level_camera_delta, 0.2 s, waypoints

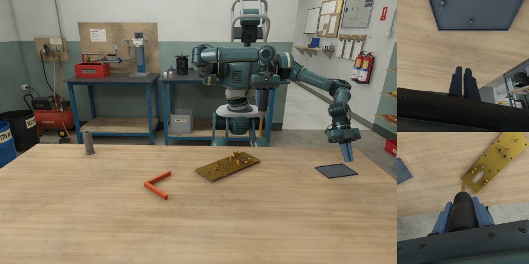R 279 298 1098, 0 100 -1, -100 0 -5, 37. L 609 488 951, 9 82 -56, 100 -10 2, 6. Base. Camera 1347, 0 37 93, 100 0 0

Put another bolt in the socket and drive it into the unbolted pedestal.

R500499500500500500490 L502515533524493511502 B500500500
